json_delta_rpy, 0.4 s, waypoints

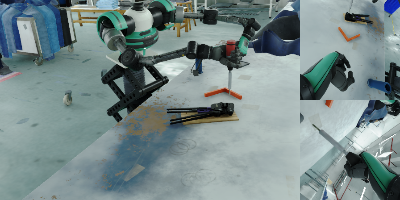R 836 -114 245, 99 -1 -11, -1 99 -16, 0, tips 37 66 101, 20 34 73, 5 32 73, -8 28 70, -21 27 69. L 534 238 123, -73 -30 -61, -64 62 45, 2, tips 17 -35 106, 19 -59 107, 6 -43 73, -10 -40 65, -21 -39 59. Base. Camera 1503 -1265 720, -67 61 -43, 70 71 -9

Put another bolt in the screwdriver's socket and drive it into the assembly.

{"right": {"position": {"x": 6.3, "y": -6.6, "z": -22.8}, "rotation": {"roll": -1.9, "pitch": -0.3, "yaw": -1.4}, "thumb": {"thumb_x": -3.0, "thumb_y": 7.0, "thumb_z": -4.0}, "index": {"index_x": 1.0, "index_y": 11.0, "index_z": -21.0}, "middle": {"middle_x": -0.2, "middle_y": 10.1, "middle_z": -17.9}, "ring": {"ring_x": -1.4, "ring_y": 12.0, "ring_z": -20.0}, "little": {"little_x": -1.6, "little_y": 13.1, "little_z": -20.9}}, "left": {"position": {"x": -5.3, "y": 40.9, "z": -4.3}, "rotation": {"roll": 3.9, "pitch": -9.8, "yaw": -14.1}, "thumb": {"thumb_x": -0.1, "thumb_y": 0.2, "thumb_z": 0.1}, "index": {"index_x": -0.1, "index_y": -0.2, "index_z": 0.1}, "middle": {"middle_x": 0.0, "middle_y": 0.0, "middle_z": 1.2}, "ring": {"ring_x": 0.3, "ring_y": -0.1, "ring_z": -0.2}, "little": {"little_x": 0.0, "little_y": 0.0, "little_z": 1.0}}, "base": {"forward": 0.1, "left": -0.1, "turn_left": 0.0}}
